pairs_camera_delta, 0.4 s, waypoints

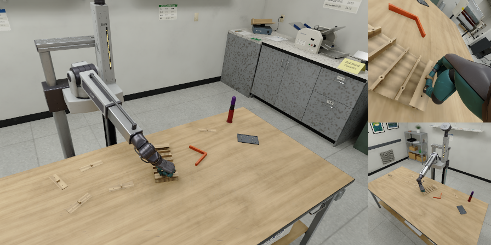R -98 300 1403, -9 83 55, 98 -1 18, 0, tips 18 38 104, 19 56 104, 6 33 76, -8 29 69, -17 31 61. Base. Camera 1815, 6 -83 -55

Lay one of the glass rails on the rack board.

position x=+0 y=+3 z=+1 rotation rx=+0.1 ry=+0.6 rz=-0.1 thumb thumb_x=+0 thumb_y=+1 thumb_z=-2 index index_x=+0 index_y=-4 index_z=-2 middle middle_x=+0 middle_y=+0 middle_z=+0 ring ring_x=+0 ring_y=+0 ring_z=-2 little little_x=+1 little_y=+0 little_z=+1 | base forward=+0 left=+0 turn_left=+0.0
